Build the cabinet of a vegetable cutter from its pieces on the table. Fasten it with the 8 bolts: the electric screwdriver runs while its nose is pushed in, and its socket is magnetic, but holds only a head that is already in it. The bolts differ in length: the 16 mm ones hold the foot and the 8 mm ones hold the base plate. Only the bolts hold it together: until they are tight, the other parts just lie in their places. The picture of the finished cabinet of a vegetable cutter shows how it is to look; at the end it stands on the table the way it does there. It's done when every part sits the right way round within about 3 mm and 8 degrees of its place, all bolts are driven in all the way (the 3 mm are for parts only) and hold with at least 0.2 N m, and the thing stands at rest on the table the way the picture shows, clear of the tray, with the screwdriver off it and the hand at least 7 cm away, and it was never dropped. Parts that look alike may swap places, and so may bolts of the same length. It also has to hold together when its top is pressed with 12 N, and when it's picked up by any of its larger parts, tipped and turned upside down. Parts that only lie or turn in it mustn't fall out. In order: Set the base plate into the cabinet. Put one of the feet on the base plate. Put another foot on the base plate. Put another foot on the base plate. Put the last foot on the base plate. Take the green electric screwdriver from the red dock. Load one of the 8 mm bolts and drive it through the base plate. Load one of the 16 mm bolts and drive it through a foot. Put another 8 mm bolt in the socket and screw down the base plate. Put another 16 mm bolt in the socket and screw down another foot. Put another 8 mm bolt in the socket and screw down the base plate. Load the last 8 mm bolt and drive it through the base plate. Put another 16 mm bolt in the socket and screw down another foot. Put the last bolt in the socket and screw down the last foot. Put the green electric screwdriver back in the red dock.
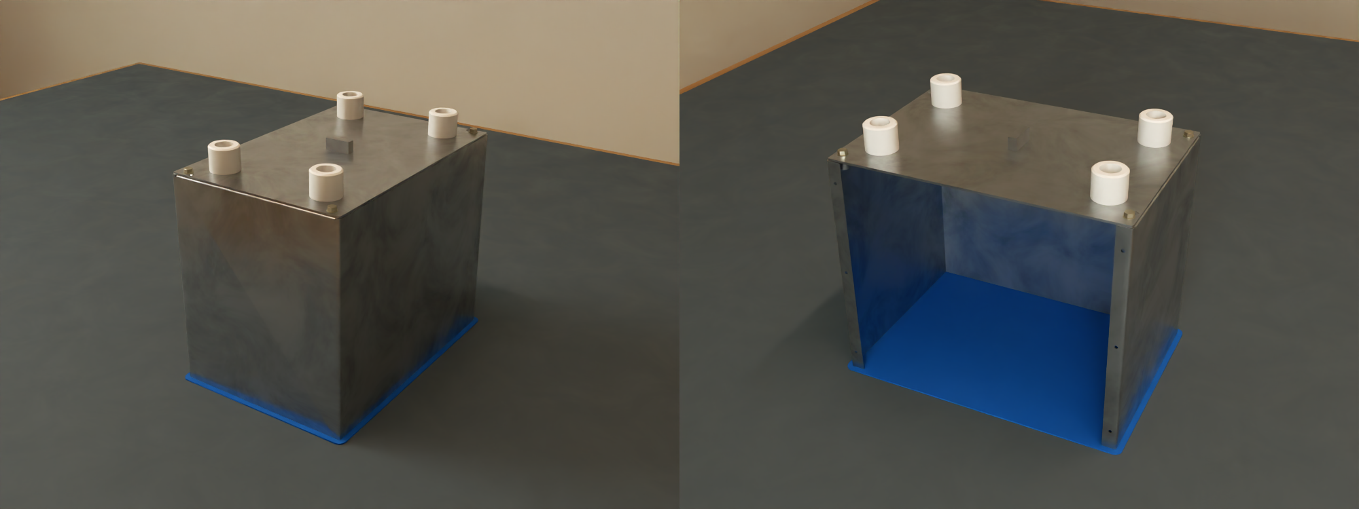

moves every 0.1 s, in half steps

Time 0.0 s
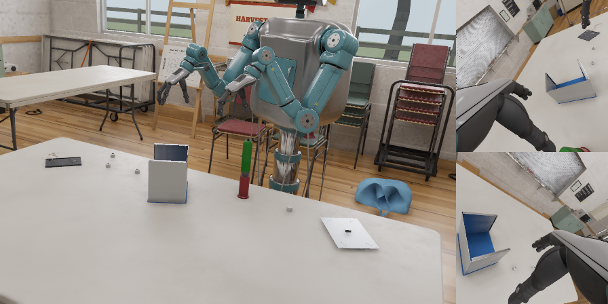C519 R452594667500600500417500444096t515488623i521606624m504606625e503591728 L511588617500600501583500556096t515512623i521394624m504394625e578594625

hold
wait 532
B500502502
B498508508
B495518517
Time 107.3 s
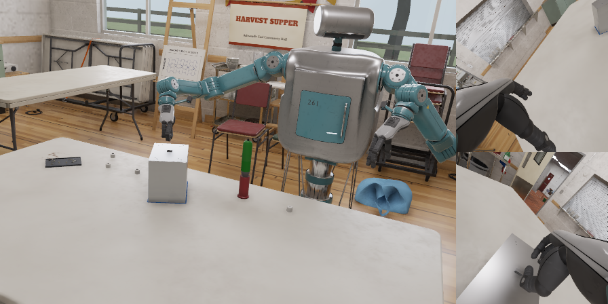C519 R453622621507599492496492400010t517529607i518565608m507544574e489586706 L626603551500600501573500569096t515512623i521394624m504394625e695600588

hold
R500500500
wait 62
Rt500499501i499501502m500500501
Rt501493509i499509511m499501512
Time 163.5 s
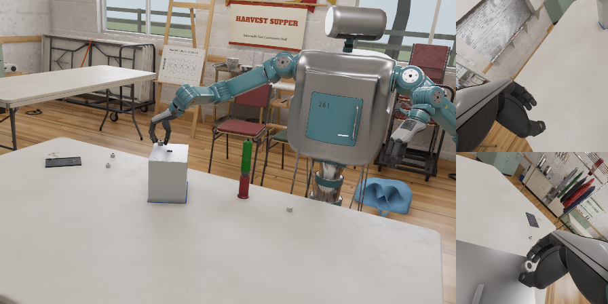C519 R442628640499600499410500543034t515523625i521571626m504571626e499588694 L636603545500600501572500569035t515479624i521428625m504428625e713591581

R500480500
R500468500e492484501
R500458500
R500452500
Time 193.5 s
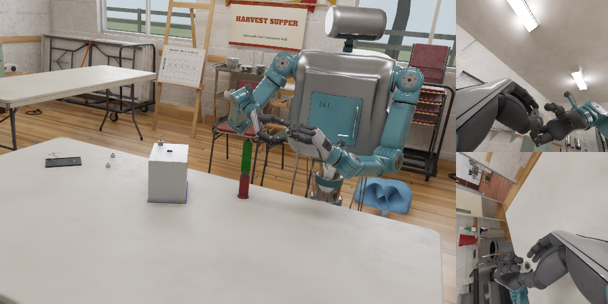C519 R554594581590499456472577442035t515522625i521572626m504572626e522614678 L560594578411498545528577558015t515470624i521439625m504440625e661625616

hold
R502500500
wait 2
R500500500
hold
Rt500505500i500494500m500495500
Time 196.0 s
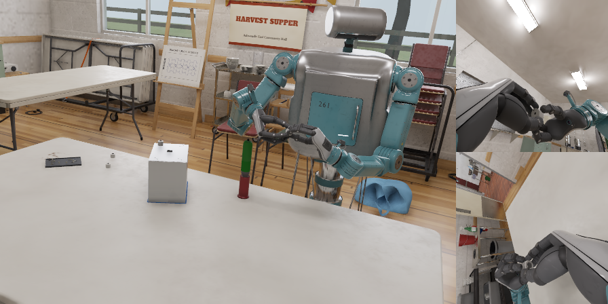C519 R555594580590499456472577442015t515530625i521561627m504560625e523615678 L560594578411498545527577558017t515471625i521438626m504439626e661625616

Lt500502500i500498500m500497500
Lt500502500i500497500m500497500
Lt500506500i500493500m500491500
Lt500507500i500492500
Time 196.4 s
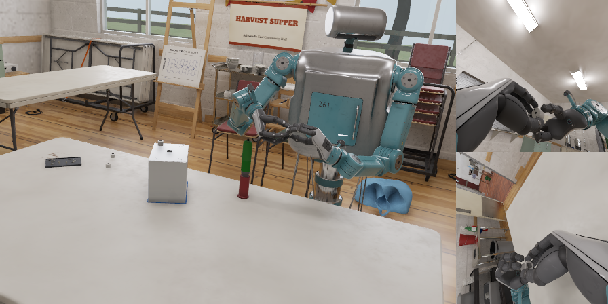C519 R555594580590499456472577442015t515530624i521560627m504560625e523615678 L560594578411498545528577558024t515474625i521434626m504435625e661625616

Ri500493498 Lt500504500m500494500
hold
hold
hold
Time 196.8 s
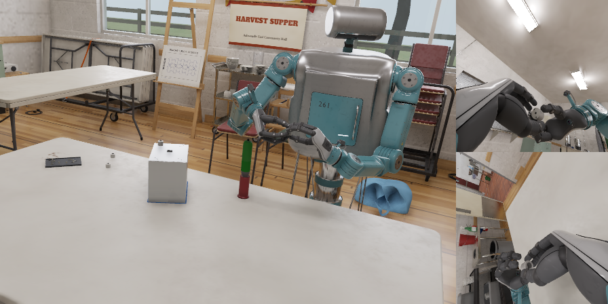C519 R555594580590499456472577442015t515530624i522560627m504560625e523615678 L560594578411498545528577558034t515478625i521428626m504429626e661625616

hold
Rt502508499
L502500500
L508500497
L519500492e519502492
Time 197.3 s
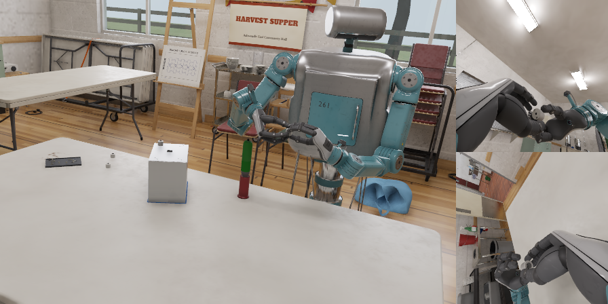C519 R555594580590499456472577442015t515530625i522560627m504560625e523615678 L561594578411498545528577558034t515478625i521428626m504429626e661625616

L532500484e536500482
L542498479e544498477
L546498477
L542500479
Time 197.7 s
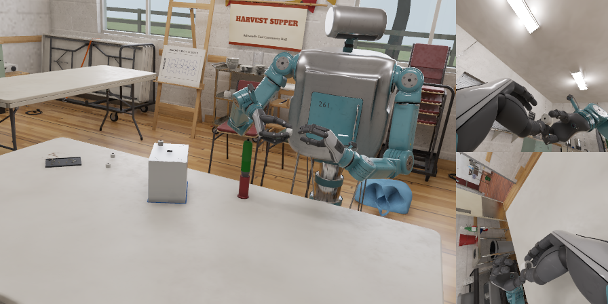C519 R555594580590499456472577442015t515530625i522560627m504560625e523615678 L569594574410499545528577558034t515478625i521428626m504429626e669625612

L531502487
L519500490
L508500495
hold
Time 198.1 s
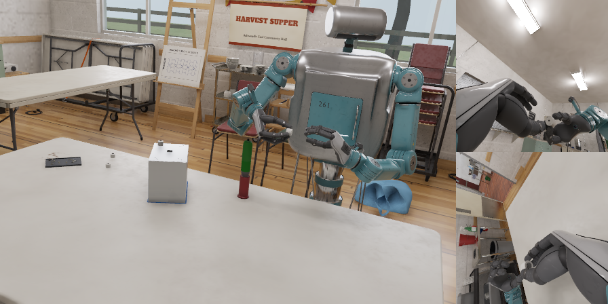C519 R555594580590499456472577442015t515530625i522560627m504560625e523615678 L573594571411498545528577558034t515478625i521428626m504429626e672625611

L500500500
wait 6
Rm500499500
hold
hold
hold
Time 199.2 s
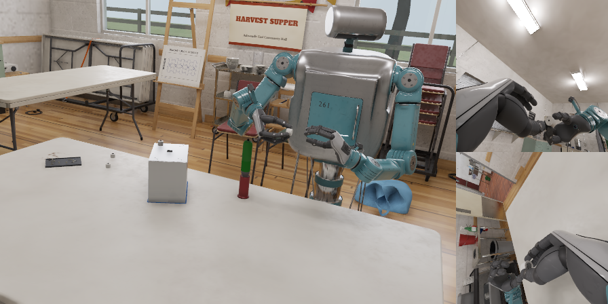C519 R555594580590499456472577442015t515530625i522560627m504560626e523615678 L573594571411498545528577558034t515478625i521428626m504429626e672625611

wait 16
Rt502508498
hold
hold
hold
hold
hold
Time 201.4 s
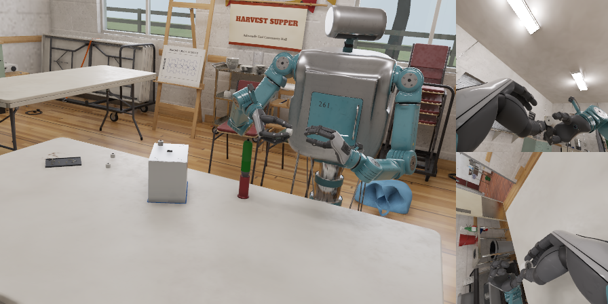C519 R555594580590499456472577442015t516530625i522560627m504560626e523615678 L573594571411498545528577558034t515478625i521428626m504429626e672625611

hold
hold
hold
hold
hold
hold
hold
hold
hold
hold
Rm500498499
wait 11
Rt501508498
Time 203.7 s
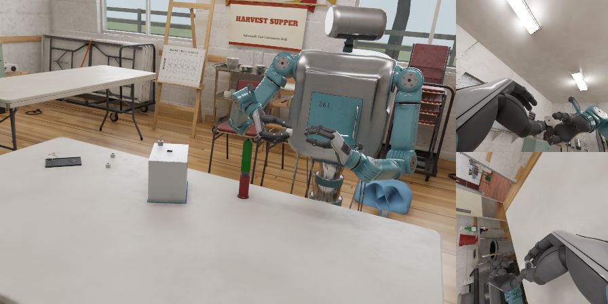C519 R555594580590499456472577442015t516530625i522560627m504559625e523615678 L573594571411498545528577558034t515478625i521428626m504429626e672625611

Rm500499500
hold
hold
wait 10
Rm500498499
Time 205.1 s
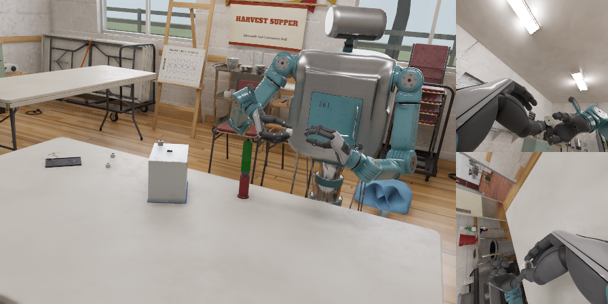C519 R555594580590499456472577442015t516530625i522560627m504560626e523615678 L573594571411498545528577558034t515478625i521428626m504429626e672625611

hold
hold
hold
hold
Rt501508498
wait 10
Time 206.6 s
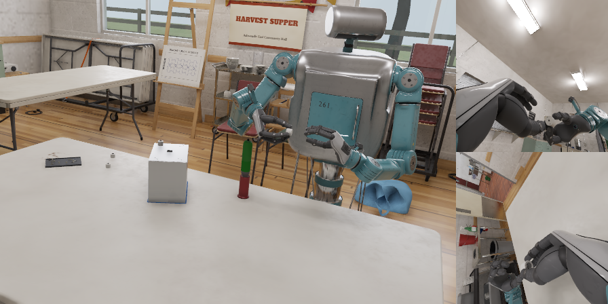C519 R555594580590499456472577442015t515530625i522560627m504559625e523615678 L573594571411498545528577558034t515478625i521428626m504429626e672625611

Rt500508498
hold
hold
R488502501502500504500t501508498 L508502497499498494500
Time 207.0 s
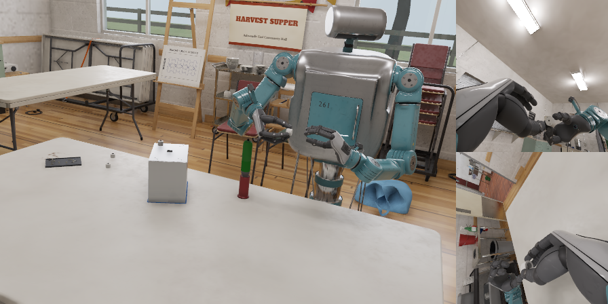C519 R555594580590500456472577442015t515530625i522560627m504560625e523615678 L573594571410499545528577558034t515478625i521428626m504429626e672625611

R464506506506500513500 L525502489496494482500
R441510511508500521500 L540500483495492472500
R421514515511498529500 L550500482494492466500e601468449
R409516518514498533500t502508498 L552500480494490464500
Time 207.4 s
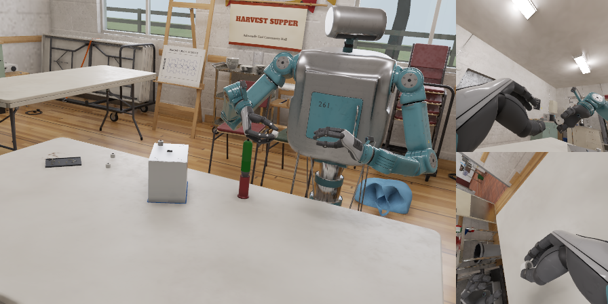C519 R541597583589518457459575447015t515530625i522560627m504560625e515609679 L582595568410520539541571557034t515478625i521428626m504429626e687621605

R407514518516500532500 L550500480492490465500
R409516518516500532500 L548502481492492465500
R409518516514498535500 L548502481494492464500
R409518514514498535500 L548502481494490464500e587380432
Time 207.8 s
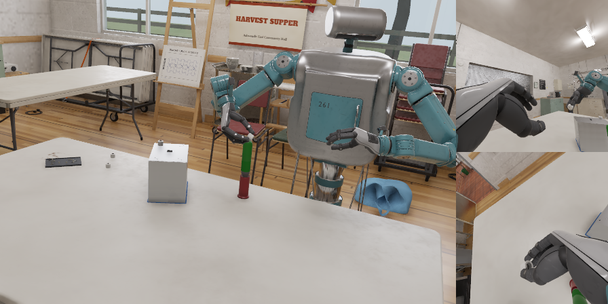C519 R521602587581544461442568455014t515530625i522560627m504559625e506600681 L592597564417545531555561557034t515478625i521428626m504429626e708605591

R411516514514500533500 L550502482494490464500
R411516516514500533500 L552502480494492464500
R409518518516500534500 L550502480494492464500
R409518516516500534500 L548502479494490462500
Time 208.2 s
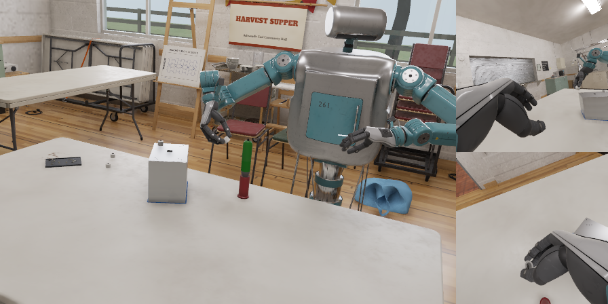C519 R501606591568566468427556461014t515530625i522560627m504559625e501592682 L604599559430568523566548558034t515478625i521428626m504429626e721584583

R411518516514500533500 L548502479494488462500
R413518516514500533500 L548504479494490464500
R411518514514500535500 L548504481494490464500
R411520514514498535500 L548504481494490462500
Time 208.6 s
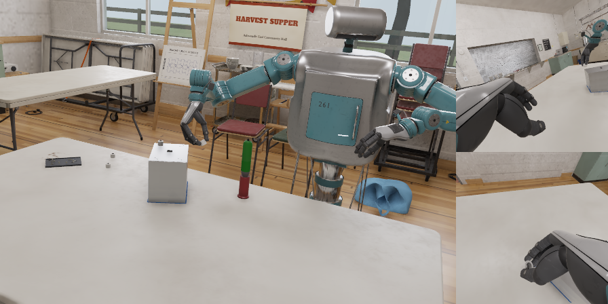C519 R484610594552581475417543465014t515530625i522560627m504559625e497586681 L614600555446583516571535561034t515478625i521428626m504429626e726576583

R411520516514500535500 L546504481492492463500
R413520516514500535500 L544504479492492465500
R415520515514500535500 L544504481494490464500
R415520515516500532500 L546506481494490462500
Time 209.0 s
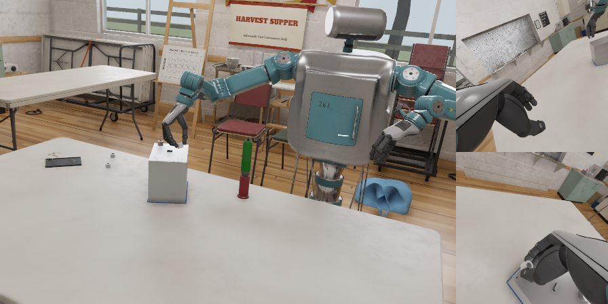C519 R462616598528595486408523469014t515530625i522560627m504559625e496583680 L626602550473596507574516565034t515478625i521428626m504429626e726571582

R413520516514500533500 L546506481494492462500
R421520513513498531500 L542504483494492464500
R435516511511498527500 L538504484494492468500
R454512507506500519500 L529504487495494476500
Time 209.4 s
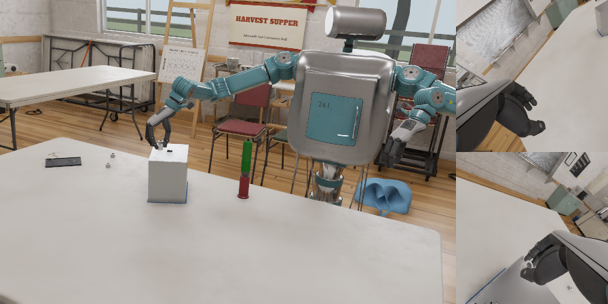C519 R445620602508600495405507469014t515530625i522560627m504559625e496582677 L636603546496600502572501569034t515478625i521428626m504429626e724570580

R478506502503500510500 L515502494497496488500
hold
hold
hold
hold
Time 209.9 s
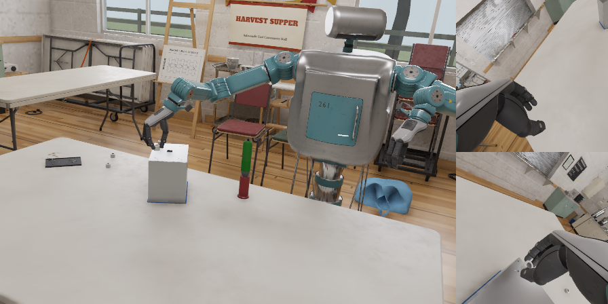C519 R444620602506600496405504469014t515530625i522560627m504559625e496582677 L637603545500600501572500570034t515478625i521428626m504429626e724569579

hold
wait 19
R500512500500500502500
R500524500500500504500
R502530498501500506500
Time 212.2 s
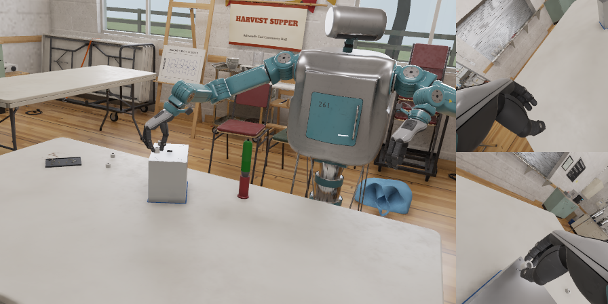C519 R444623602505600496405503469014t515530625i522560627m504559625e496583677 L637603545499600501572500570034t515478625i521428626m504429626e724569579

R502526500
R502520500
R500514500
R498510500
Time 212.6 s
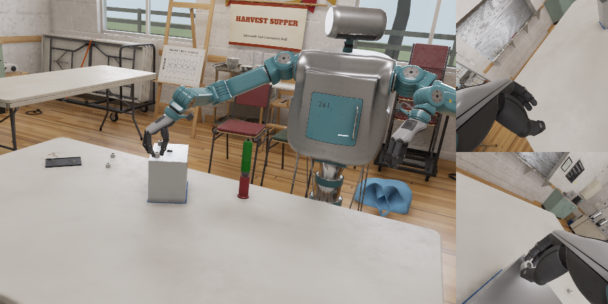C519 R444627601503600496405502470014t515530625i522560627m504559625e497585677 L637603545499600501572500570034t515478625i521428626m504429626e724569579

R498506498
R502502498
R504500500
R504502502
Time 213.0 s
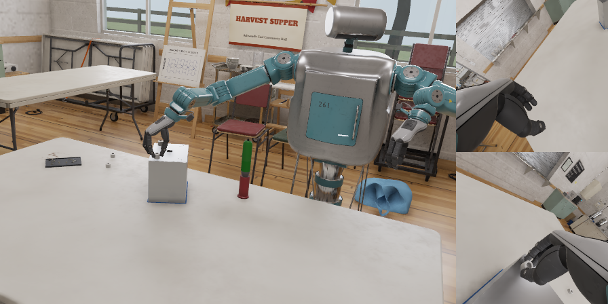C519 R444628601503600496405501470014t515530625i522560627m504559625e497585677 L637603545499600501572500570034t515478625i521428626m504429626e724569579

R500502504
R496502504
hold
R496502500
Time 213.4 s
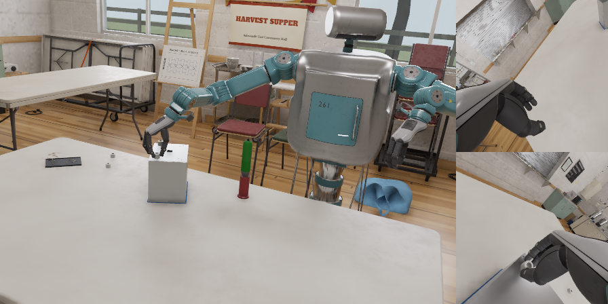C519 R444628602503600496405501469014t515530625i522560627m504559625e497585678 L637603545499600501572500570034t515478625i521428626m504429626e724569579

R498500496
hold
R502502498
R504502500
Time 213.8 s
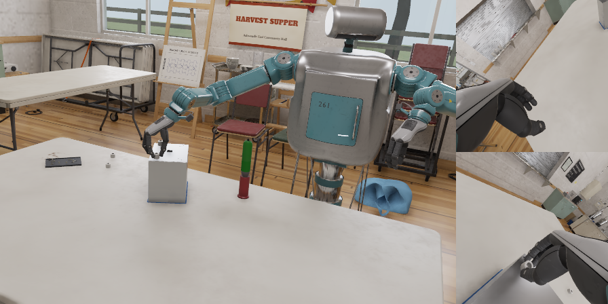C519 R444628601503600497405502470014t515530625i522560627m504559625e497585677 L637603545500600501572500570034t515478625i521428626m504429626e724569579

hold
R500502502t501508498
hold
R498502502
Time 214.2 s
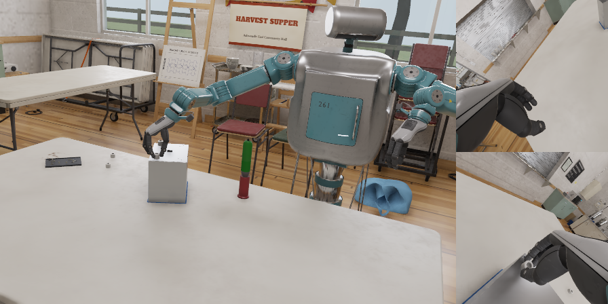C519 R444628601503600496405501469014t515530625i522560627m504559625e497585677 L637603545499600501572500570034t515478625i521428626m504429626e724569579

hold
hold
R500500500
hold
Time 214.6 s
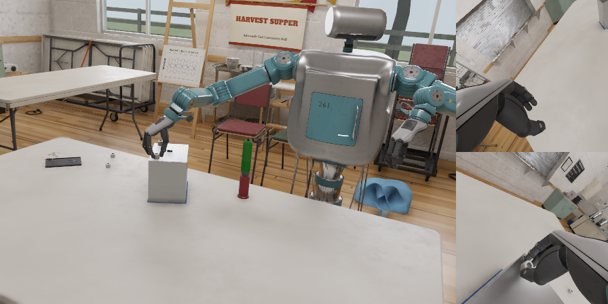C519 R444629602503600496405501469014t515530625i522560627m504559625e497585677 L637603545499600501572500570034t515478625i521428626m504429626e724569579

hold
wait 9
Rt501507498i499494498
Rt500503500i500498500m500499500
Rt500499500i500501500m500501500
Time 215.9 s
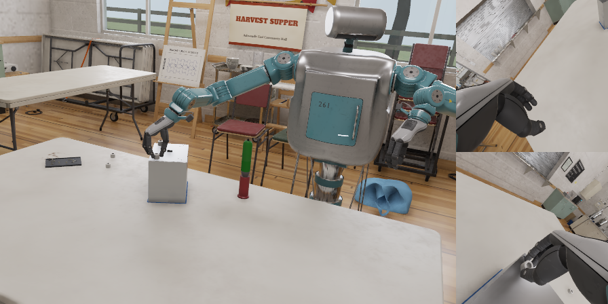C519 R444628602503600496405501470015t515530625i522560627m504560626e497585677 L637603545499600501572500570034t515478625i521428626m504429626e724569579

Rt500499500i500501500
Rt500498500i500502500m500502500
Rt500498500i500502500m500503500
Rt500495500i500505499m500505500
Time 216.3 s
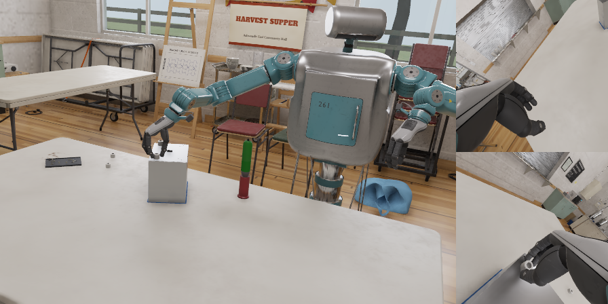C519 R444629602503600497405502470020t515527625i522563627m504562626e497585677 L637603545500600501572500570034t515478625i521428626m504429626e724569579

Rt500492500i499511499m500509500
Rt500495500i499508499
Rt500499499
hold
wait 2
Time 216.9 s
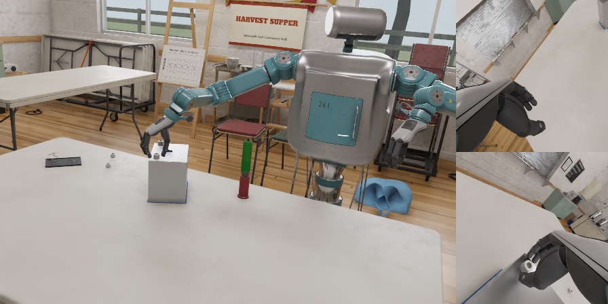C519 R444629602503600496405501470033t515523624i521571626m504571626e497585677 L637603545499600501572500570034t515478625i521428626m504429626e724569579

Ri500499500
hold
R500494500
R500488500
R500476500
R500464500
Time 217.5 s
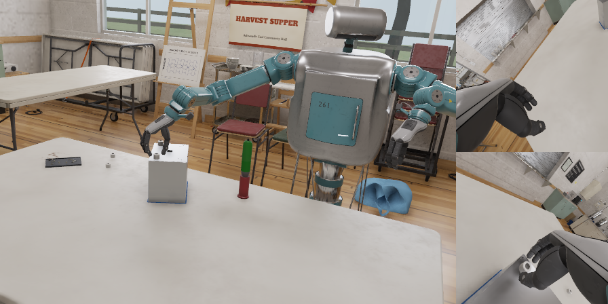C519 R444626602503600496405501469033t515523624i521570626m504571626e497584678 L637603545500600501572500570034t515478625i521428626m504429626e724569579

R500454500
R500450500
R500460500
R500474500
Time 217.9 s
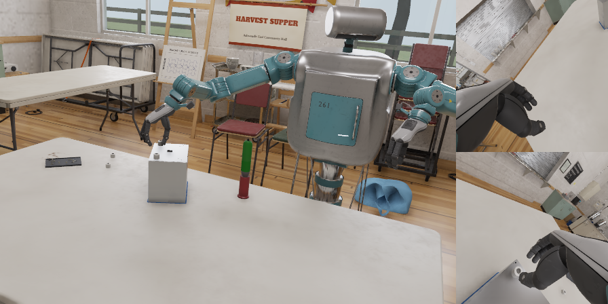C519 R444617602503600496405501470033t515523624i521570626m504571626e496581677 L637603545500600501572500570034t515478625i521428626m504429626e724569579

R500488500
hold
hold
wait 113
B500499500
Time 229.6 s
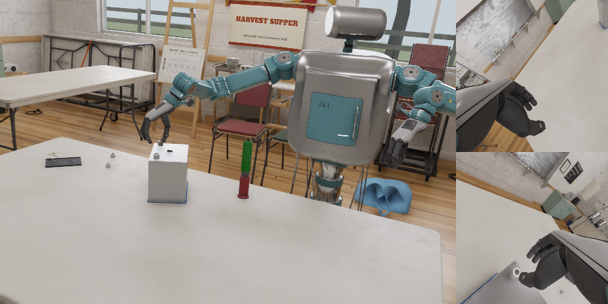C519 R444615602503600497405501469033t515523624i521570626m504571626e495581677 L637603545499600501572500570034t515478625i521428626m504429626e724569579

B500495500
B500486500
B500477500
L496498502500500498500 B500468500
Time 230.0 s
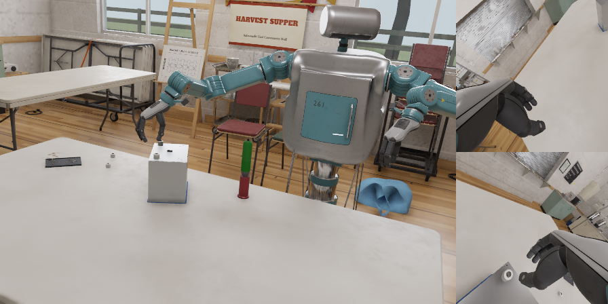C519 R439615604502600497405501469033t515523624i521570626m504571626e490581679 L632603548499600501572500570034t515478625i521428626m504429626e719569582

B500459499
R498500500 L498500500 B501452499
B501447500
B500442500
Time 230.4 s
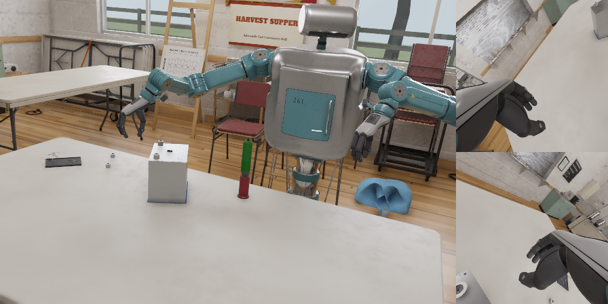C519 R420615613503600497405501470033t515523624i521570626m504571626e472581688 L613603556500600501572500570034t515478625i521428626m504429626e700570590

B500437500
B500434499
B501433499
B501432499
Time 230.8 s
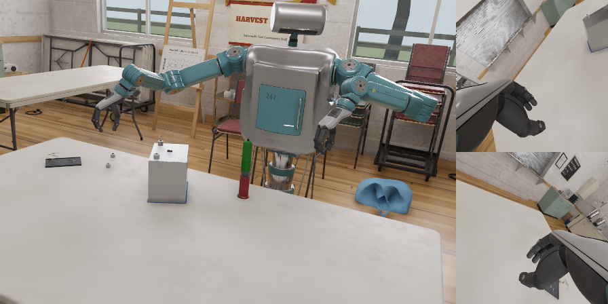C519 R390615628503600496405501470033t515523624i521570626m504571626e446581701 L583603571500600501572500570034t515478625i521428626m504429626e673570602

B501433500
B500436500
B500439500
B500443499
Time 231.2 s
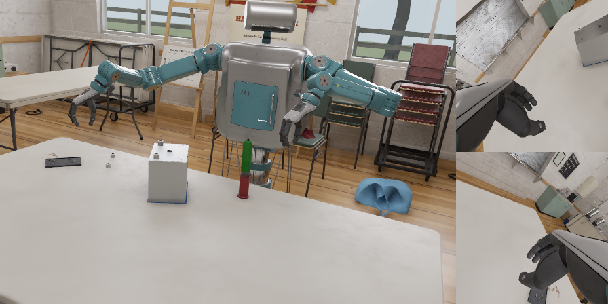C519 R365615640503600496405502470033t515523624i521570626m504571626e419581714 L557603583500600501572500570034t515478625i521428626m504429626e647570615

B500449499
B500456500
B501463500
B501472500
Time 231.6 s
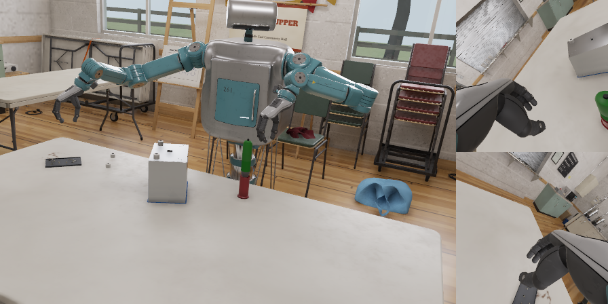C519 R347615649503600496405502470033t515523624i521570626m504571626e401581723 L540603591500600500572500569034t515478625i521428626m504429626e629570624

B500480500
B500489500
hold
hold
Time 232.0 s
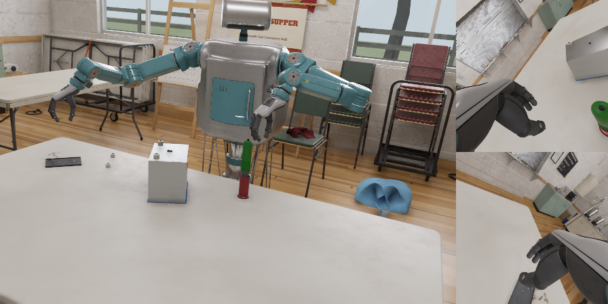C519 R344615650503600496405502470033t515523624i521570626m504571626e396580725 L537603593500600501572499569034t515478625i521428626m504429626e623570626

hold
hold
hold
hold
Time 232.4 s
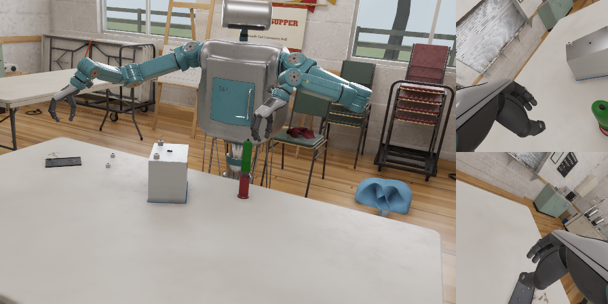C519 R344615650503600496405501470033t515523624i521570626m504571626e396581725 L537603593500600501572500569034t515478625i521428626m504429626e624570626

hold
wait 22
Rt500499501i500501500m501501500
R509510505500490500500i500502500m501502500
R522522514500478500500t500499500
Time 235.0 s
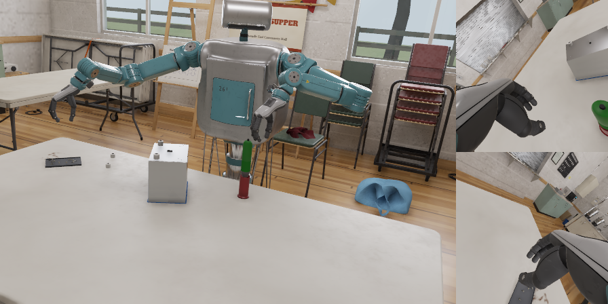C519 R345615650503600497405501467034t515522625i521571626m504572626e396581726 L537603593500600501572500569034t515478625i521428626m504429626e624570626

R531532523500470502500
R535538524500464502500
R537540524500462500500
R537540524500462500500
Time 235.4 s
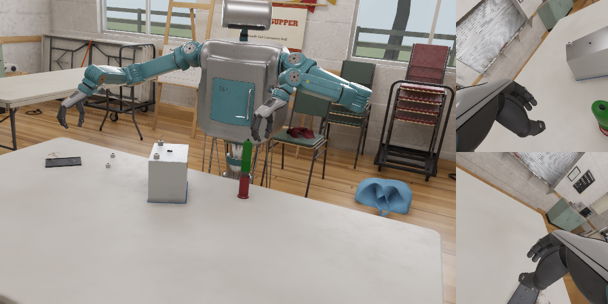C519 R352623655502600497416500445036t515522624i521572626m505573626e396581739 L537603593500600501572500569034t515478625i521428626m504429626e624570626

R535538524500462500500
R535540524500462500500
R535540522500464500500
R537540522502464500500
